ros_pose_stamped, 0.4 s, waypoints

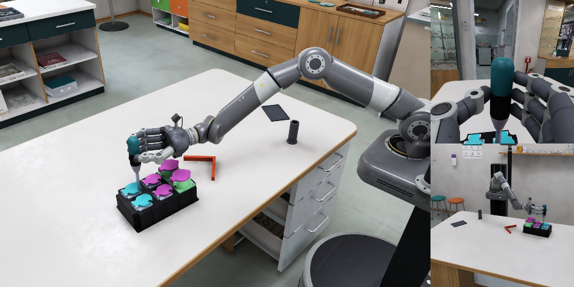R 671 671 233, 30 95 1, 95 -30 0, 29, tips 0 -29 176, 30 24 178, 0 24 178, -30 23 178. Base. Camera -129 1197 915, 55 -61 -57, -74 -67 1
pose: {position: {x: 0.6714, y: 0.6709, z: 0.2328}, orientation: {x: -0.569, y: -0.415, z: -0.572, w: 0.420}}
gripper: {position: 0.0294}
thumb: {thumb_x: 0.0000, thumb_y: -0.0291, thumb_z: 0.1758}
index: {index_x: 0.0303, index_y: 0.0238, index_z: 0.1777}
middle: {middle_x: 0.0000, middle_y: 0.0236, middle_z: 0.1780}
ring: {ring_x: -0.0303, ring_y: 0.0235, ring_z: 0.1780}
base: {forward: 0.0000, left: 0.0000, turn_left: 0.000}

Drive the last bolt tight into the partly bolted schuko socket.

pose: {position: {x: 0.6691, y: 0.6726, z: 0.2309}, orientation: {x: -0.570, y: -0.416, z: -0.571, w: 0.419}}
gripper: {position: 0.0146}
thumb: {thumb_x: 0.0000, thumb_y: -0.0039, thumb_z: 0.1667}
index: {index_x: 0.0303, index_y: 0.0100, index_z: 0.1728}
middle: {middle_x: 0.0000, middle_y: 0.0095, middle_z: 0.1735}
ring: {ring_x: -0.0303, ring_y: 0.0095, ring_z: 0.1734}
